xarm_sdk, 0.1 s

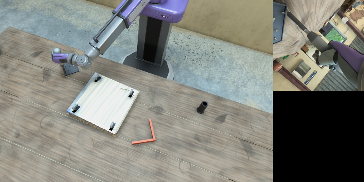R 621 -427 169, -63 -77 -4, 77 -62 -16, 0, tips 35 64 102, 19 32 74, 6 29 74, -8 26 69, -19 27 71. Base. Camera 1275 283 1107, -51 -14 -85, -35 94 5
arm.set_servo_cartesian([621.2, -426.5, 168.6, -103.2, 80.3, 127.8])
arm.set_gripper_position(0)
arm.move_thumb(35.3, 64.2, 102.0)
arm.move_index(18.7, 32.1, 74.4)
arm.move_middle(5.6, 29.1, 73.7)
arm.move_ring(-8.3, 25.9, 68.9)
arm.move_little(-19.5, 27.2, 70.6)
base.move(0.0, 0.0, 0.0)

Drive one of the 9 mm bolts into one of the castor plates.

arm.set_servo_cartesian([618.6, -428.2, 166.5, -105.2, 80.3, 125.8])
arm.set_gripper_position(2)
arm.move_thumb(34.3, 65.6, 101.2)
arm.move_index(19.1, 31.8, 73.0)
arm.move_middle(5.4, 29.0, 74.3)
arm.move_ring(-9.2, 28.9, 52.9)
arm.move_little(-17.6, 26.4, 47.9)
